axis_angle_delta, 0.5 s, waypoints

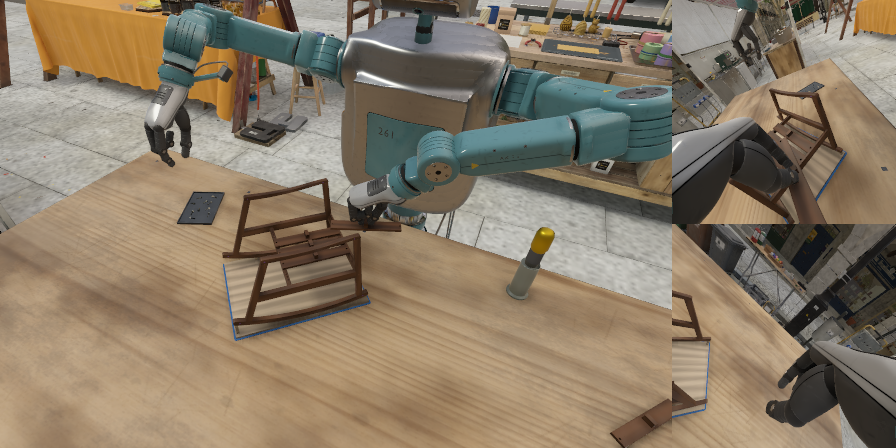R 540 -350 287, 0 0 -100, 100 0 0, 12, tips 15 28 124, 15 66 125, 7 43 74. L 426 24 182, -24 -10 -97, -44 90 1, 0, tips 15 -38 125, 16 -56 126, 7 -44 66. Base. Camera 989 238 678, -68 -34 -65, -46 89 1

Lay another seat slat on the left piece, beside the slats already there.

right position: 0.0 0.0 0.0; rotation: 0.14 -0.99 -0.06 0.1; gripper: 1.2; thumb: 0.0 0.0 0.0; index: 0.0 0.1 0.0; middle: 0.0 0.1 -0.1
left position: 0.9 -11.7 -0.8; rotation: -0.02 -0.01 1.00 18.3; thumb: 0.1 -0.7 -0.2; index: 0.1 0.8 -0.3; middle: 0.0 0.0 0.0
base: 0.0 0.0 0.0
